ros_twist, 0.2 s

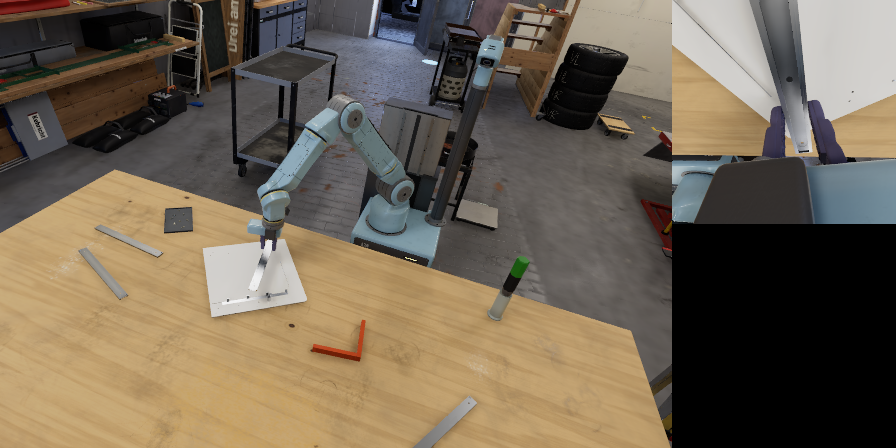R 473 -303 836, 0 1 -100, 23 -97 -1, 24. Base. Camera 1409 123 1691, -79 -19 -58, -32 94 12

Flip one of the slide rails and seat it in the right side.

twist: {linear: {x: -0.005, y: -0.021, z: -0.011}, angular: {x: -0.04, y: 0.00, z: 1.11}}
gripper: {position: 0.000}
cmd_vel: {linear: {x: 0.000, y: 0.000}, angular: {z: 0.00}}
